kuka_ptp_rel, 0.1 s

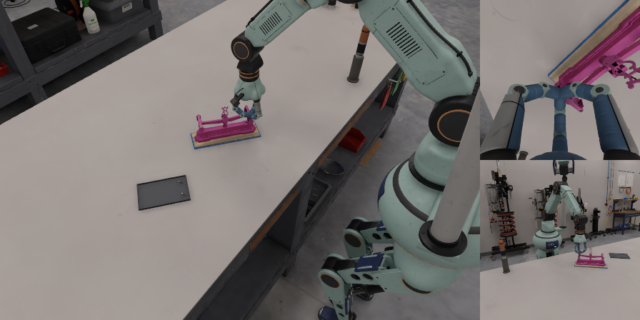R joints -4 37 93 -1 44 27, 509 35 81, -5 0 -100, 92 -39 -5, 0, tips 0 -6 132, 5 2 132, -4 3 131. Torso joints 253. Base. Camera -11 782 836, 41 -55 -73, -80 -60 -1

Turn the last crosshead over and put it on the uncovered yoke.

; hold
